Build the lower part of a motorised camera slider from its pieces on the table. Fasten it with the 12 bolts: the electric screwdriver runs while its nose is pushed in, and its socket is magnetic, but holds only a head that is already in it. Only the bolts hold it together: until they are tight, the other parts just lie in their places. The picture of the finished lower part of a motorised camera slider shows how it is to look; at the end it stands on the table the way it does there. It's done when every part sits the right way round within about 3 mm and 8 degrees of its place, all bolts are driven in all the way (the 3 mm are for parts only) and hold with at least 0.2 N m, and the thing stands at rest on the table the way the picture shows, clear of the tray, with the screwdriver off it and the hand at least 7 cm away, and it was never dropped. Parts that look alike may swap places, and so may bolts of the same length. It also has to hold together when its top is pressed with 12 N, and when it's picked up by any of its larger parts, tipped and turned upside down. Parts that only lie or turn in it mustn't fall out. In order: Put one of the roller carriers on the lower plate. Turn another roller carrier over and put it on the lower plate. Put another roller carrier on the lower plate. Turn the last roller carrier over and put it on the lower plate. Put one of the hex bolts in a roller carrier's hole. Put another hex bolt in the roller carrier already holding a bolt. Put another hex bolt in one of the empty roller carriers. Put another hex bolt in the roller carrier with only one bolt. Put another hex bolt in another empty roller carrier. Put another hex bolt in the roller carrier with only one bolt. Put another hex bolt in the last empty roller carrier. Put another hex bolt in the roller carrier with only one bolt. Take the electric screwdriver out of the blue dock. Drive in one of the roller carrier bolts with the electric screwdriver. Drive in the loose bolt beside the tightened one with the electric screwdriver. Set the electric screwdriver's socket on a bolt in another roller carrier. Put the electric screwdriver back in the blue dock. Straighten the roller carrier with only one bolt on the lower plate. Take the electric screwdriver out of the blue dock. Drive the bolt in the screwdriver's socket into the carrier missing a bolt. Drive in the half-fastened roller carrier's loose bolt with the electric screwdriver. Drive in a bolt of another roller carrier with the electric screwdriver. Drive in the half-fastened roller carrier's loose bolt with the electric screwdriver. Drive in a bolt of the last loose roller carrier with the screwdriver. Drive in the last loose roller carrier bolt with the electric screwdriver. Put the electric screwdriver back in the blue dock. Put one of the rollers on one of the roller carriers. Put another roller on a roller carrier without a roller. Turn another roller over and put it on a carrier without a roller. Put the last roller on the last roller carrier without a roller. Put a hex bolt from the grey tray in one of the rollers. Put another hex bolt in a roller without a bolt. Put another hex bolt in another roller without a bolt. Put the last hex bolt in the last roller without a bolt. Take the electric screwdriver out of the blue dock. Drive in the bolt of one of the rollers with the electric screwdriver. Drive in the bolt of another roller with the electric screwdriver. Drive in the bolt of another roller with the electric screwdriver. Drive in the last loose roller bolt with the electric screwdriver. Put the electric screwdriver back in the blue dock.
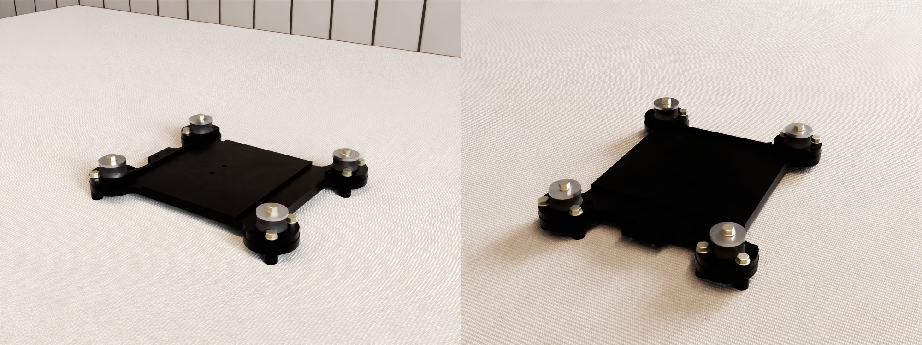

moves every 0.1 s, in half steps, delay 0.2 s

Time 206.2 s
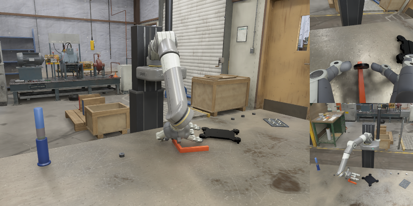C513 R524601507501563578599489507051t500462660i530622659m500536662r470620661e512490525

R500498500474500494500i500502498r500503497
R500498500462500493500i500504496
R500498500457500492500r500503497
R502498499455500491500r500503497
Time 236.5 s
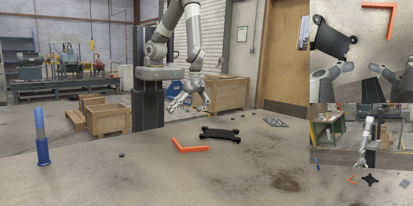C513 R543574530500600500401500488036t500469658i530625657m500529660r470625657e536421580

R483498496500504500500 B487501432
R485498497500504500500 B487501429
R486500496500504500500 B487501426
R487500498 B486501423
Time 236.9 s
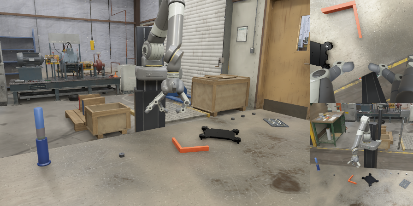C513 R514574527500600500401500512036t500469658i530625657m500529660r470625657e520421577

R488500502500502500500 B485501420
R491500502500502500500 B485501419
R493500501500502500500 B485501418
R494500500 B485501418
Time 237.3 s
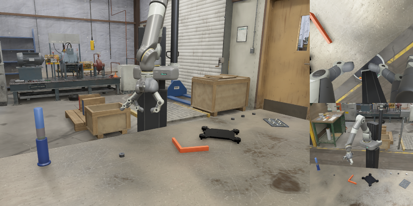C513 R482574532500600500407500538036t500469658i530625657m500529660r470625657e501421579

B486501418
B486501418
B485501420
R503498500 B485501421
